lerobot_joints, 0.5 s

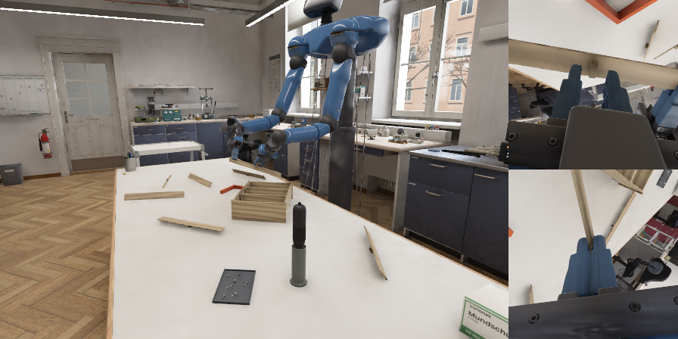R joints -13 22 64 46 -55 -4, 634 44 194, 37 69 -62, -16 71 69, 4. L joints 6 8 81 47 -84 62, 515 101 167, 16 -71 -69, 91 -16 37, 26. Torso joints 816. Base. Camera 1165 1521 501, -39 -89 -23, -91 41 -2
{"right_j1.pos": -12.7, "right_j2.pos": 21.7, "right_j3.pos": 63.5, "right_j4.pos": 45.5, "right_j5.pos": -55.3, "right_j6.pos": -3.8, "right_grip.pos": 4, "left_j1.pos": 6.3, "left_j2.pos": 7.6, "left_j3.pos": 80.9, "left_j4.pos": 46.5, "left_j5.pos": -84.2, "left_j6.pos": 62.4, "left_grip.pos": 28, "t1.pos": 816.2, "forward.pos": 0.0, "left.pos": 0.0, "turn_left.pos": 0.0}

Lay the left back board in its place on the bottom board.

{"right_j1.pos": -12.7, "right_j2.pos": 21.8, "right_j3.pos": 63.5, "right_j4.pos": 45.6, "right_j5.pos": -55.4, "right_j6.pos": -3.8, "right_grip.pos": 0, "left_j1.pos": 3.9, "left_j2.pos": 8.4, "left_j3.pos": 77.0, "left_j4.pos": 46.7, "left_j5.pos": -80.2, "left_j6.pos": 61.7, "left_grip.pos": 28, "t1.pos": 816.3, "forward.pos": 0.0, "left.pos": 0.1, "turn_left.pos": 0.0}
